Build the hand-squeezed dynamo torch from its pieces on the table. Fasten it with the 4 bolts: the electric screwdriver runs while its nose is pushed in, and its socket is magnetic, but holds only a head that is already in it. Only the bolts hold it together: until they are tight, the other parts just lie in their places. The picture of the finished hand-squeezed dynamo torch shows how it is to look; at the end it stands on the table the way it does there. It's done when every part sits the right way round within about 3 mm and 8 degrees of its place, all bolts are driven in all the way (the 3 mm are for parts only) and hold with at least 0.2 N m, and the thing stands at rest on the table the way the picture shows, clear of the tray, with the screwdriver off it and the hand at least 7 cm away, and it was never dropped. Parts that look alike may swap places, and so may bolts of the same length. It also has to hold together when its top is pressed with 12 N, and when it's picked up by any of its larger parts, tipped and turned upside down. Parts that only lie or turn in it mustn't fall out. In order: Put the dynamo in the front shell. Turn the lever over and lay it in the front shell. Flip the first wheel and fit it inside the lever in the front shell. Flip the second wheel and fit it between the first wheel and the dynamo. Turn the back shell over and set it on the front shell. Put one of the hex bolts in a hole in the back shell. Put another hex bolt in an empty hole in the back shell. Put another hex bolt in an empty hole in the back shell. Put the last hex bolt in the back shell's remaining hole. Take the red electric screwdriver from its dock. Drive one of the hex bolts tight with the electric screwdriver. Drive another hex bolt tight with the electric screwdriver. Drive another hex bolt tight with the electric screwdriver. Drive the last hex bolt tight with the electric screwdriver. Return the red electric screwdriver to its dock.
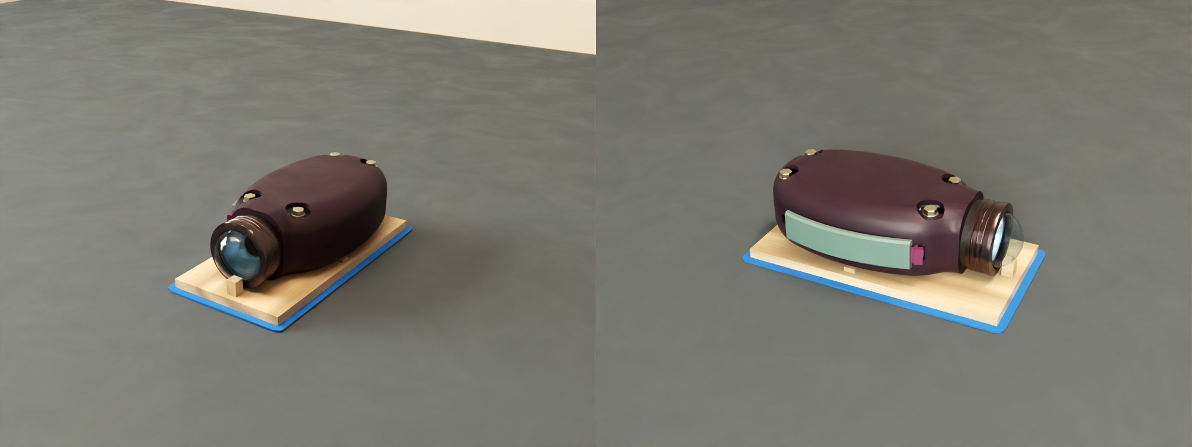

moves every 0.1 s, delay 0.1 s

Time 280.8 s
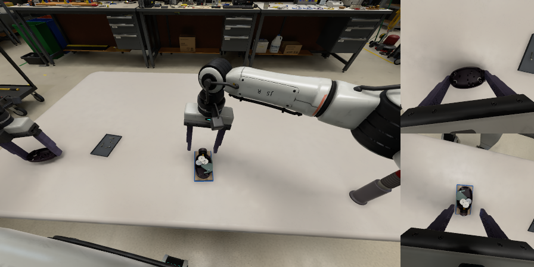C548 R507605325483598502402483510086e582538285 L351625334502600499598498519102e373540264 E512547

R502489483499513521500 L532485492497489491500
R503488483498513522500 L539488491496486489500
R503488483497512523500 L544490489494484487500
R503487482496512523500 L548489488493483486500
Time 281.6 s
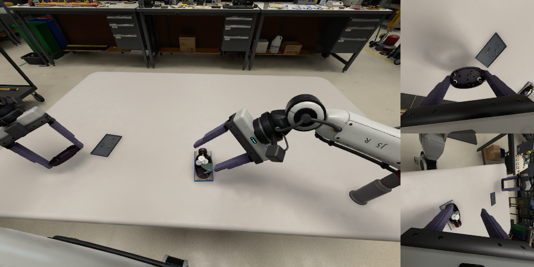C548 R509593309425565512446430546086e620556258 L389614324538592491573476564102e370537256 E512547

R505485482492508524500 L546488489490485488500
R505485482492506523500 L548487489488485488500
R506485482491505523500 L548486489487485488500
R506485483490505524500 L545487489487486488500
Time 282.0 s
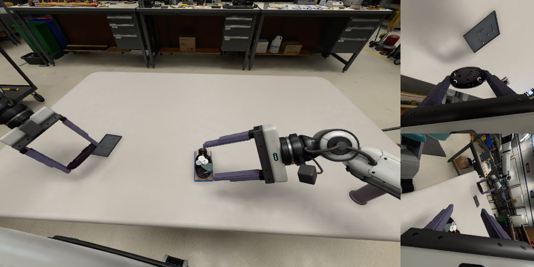C548 R512587301408536514479423560086e627565240 L410608319556582487551478583102e369536254 E512547

R506485484491504522500 L545488489487487488500
R505487486493502519500 L546487489486487488500
R504490489494501515500 L547487489485488489500
R503494493496501510500 L547487488484488489500
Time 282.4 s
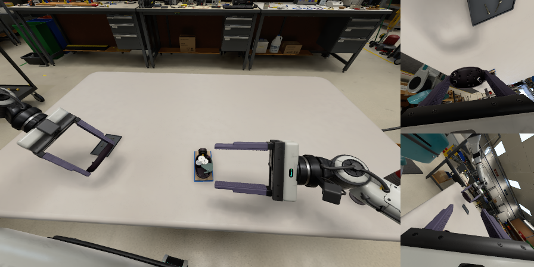C548 R514581294402510516504428570086e628573227 L431602314572567484530490595102e369536253 E512547

R502497496498500505500 L547487488484489489500
R500499498499500502500 L545487489484490489500
L545486490483491489500
L545486489482492489500
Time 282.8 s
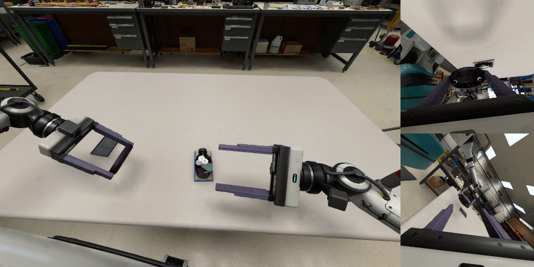C548 R515580293402506517508430571086e628574225 L452597309585550481515512598102e369537255 E512547

R500500500 L545486489482492489500
L543486490483493490500
L543486490482494490500
L544486490481495490500e506507516
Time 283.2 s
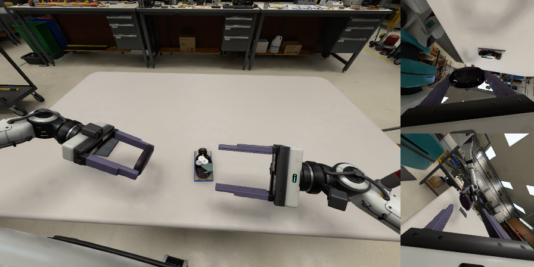C548 R515580294402506517508430571086e628574225 L472590304593530479508537592102e371540259 E512547

L546486489481496490500
L547485489481496490500
L544487489481497490500e510513520
L538489491484498492500
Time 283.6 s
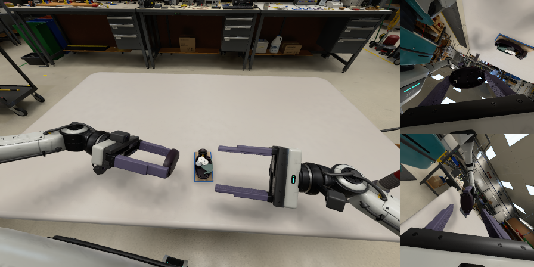C548 R515581293402506517508430571086e628575225 L492585299597509479511562578102e375546268 E512547

L533491493489499494500
L529494493493499496500
L524497494496499498500
L519499496
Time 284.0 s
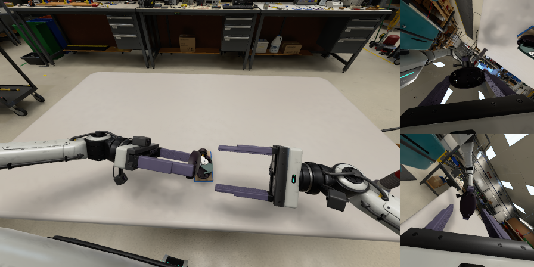C548 R515581293402506517508430571086e628575225 L506582295598500479515571569102e380551274 E512547

L513499497
L509500498
L505500499
hold
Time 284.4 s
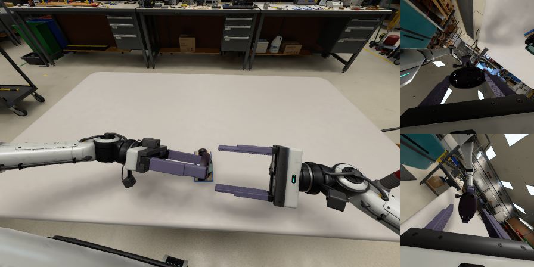C548 R515581293402506517508430571086e628575225 L510582294598500480514571569102e381553276 E512547

hold
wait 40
R497500500500499500488
R490500501500499501500
R486501502500499501500
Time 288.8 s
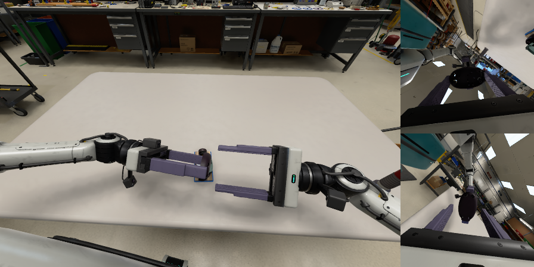C548 R514581294401506516507430571086e627576226 L510582294598500480514571569102e381553276 E512547

R485501503
R488500503500499500500
R492499502e499501509
R495500500 Le501499503
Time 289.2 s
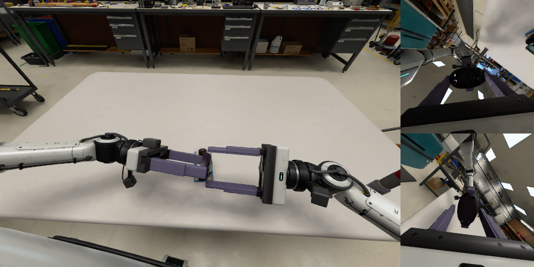C548 R508581295401505514507430571074e624578231 L510582294598500480514571569102e381553276 E512547

hold
hold
hold
R500500500500500500460
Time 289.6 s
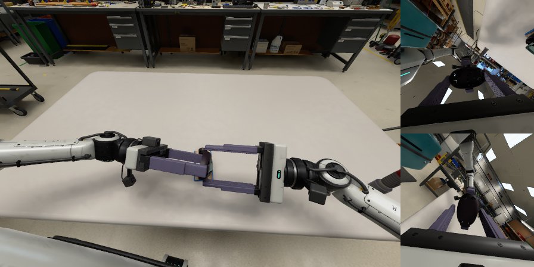C548 R507580295401505514507430571074e625577231 L510580294598500479515571569102e381551277 E512547

R500500500500500500460
R500500500500500500460
R500500500500500500460
R500500500500500500490
R500500500500500500490
R500500500500500500490
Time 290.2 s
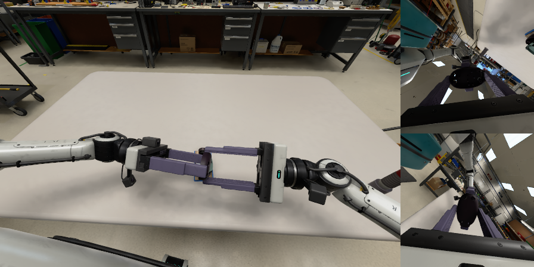C548 R507580295401505514507430571064e625577231 L510580294598500480514571569102e381551277 E512547

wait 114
L500500500500500500514
hold
hold
hold
hold
hold
hold
R501500500 L497500501
